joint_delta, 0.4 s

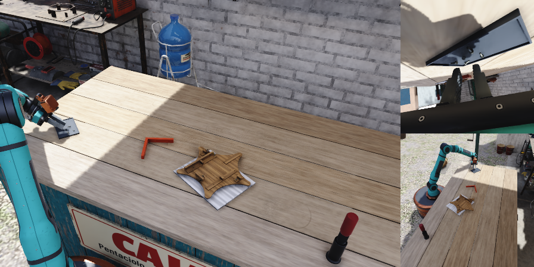R joints -51 25 94 -45 94 131, 627 448 797, 29 -76 -58, 93 36 -1, 20. Base. Camera -267 -667 1732, 73 32 -61, 41 -91 2

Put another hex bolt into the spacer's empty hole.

R496505499499501502500 B500500500
